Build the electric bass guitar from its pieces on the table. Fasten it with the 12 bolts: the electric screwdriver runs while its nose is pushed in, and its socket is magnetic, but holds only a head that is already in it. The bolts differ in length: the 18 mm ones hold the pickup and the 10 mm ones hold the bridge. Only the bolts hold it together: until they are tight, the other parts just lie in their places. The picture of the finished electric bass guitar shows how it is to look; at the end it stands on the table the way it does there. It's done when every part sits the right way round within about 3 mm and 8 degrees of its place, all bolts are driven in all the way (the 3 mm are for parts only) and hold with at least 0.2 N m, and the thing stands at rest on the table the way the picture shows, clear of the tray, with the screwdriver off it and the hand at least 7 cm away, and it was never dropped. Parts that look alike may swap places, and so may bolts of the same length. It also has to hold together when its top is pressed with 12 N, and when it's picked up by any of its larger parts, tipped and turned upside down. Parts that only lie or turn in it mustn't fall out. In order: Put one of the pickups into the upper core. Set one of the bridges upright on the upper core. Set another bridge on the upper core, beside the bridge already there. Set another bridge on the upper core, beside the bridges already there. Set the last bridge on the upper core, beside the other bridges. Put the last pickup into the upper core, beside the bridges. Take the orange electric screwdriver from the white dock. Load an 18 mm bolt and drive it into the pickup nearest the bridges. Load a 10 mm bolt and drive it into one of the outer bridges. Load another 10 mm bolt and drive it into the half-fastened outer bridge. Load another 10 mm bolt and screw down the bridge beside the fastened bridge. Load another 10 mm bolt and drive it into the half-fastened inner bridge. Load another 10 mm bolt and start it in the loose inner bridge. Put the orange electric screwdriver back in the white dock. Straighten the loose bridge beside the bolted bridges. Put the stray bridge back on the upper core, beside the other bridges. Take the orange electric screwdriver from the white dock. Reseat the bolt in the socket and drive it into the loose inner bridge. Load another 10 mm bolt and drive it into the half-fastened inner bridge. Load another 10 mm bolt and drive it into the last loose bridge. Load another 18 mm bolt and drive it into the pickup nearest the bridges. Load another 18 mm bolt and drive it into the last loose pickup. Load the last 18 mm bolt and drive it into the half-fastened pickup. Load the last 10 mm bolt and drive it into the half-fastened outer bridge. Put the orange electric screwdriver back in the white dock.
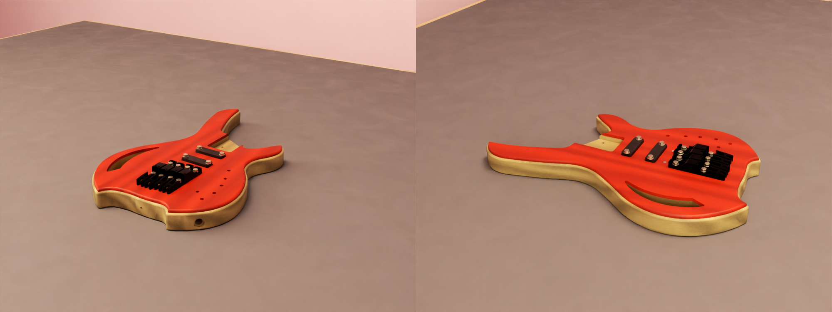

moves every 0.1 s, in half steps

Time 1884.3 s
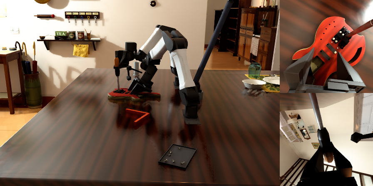C517 R467589653458498409591497458027 L489626643454588488476501597072

hold
hold
hold
hold
hold
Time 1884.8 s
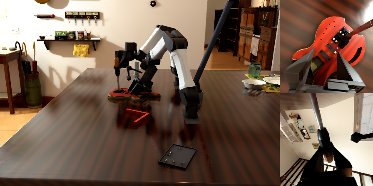C517 R467589653458498409591497458027 L489626643454588488476501597072

hold
hold
hold
hold
hold
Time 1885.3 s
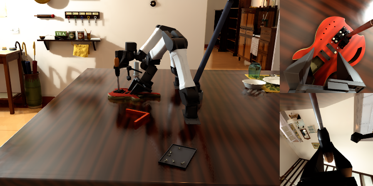C517 R467589653458498409591497458027 L489626643454588488476501597072

hold
hold
hold
hold
hold
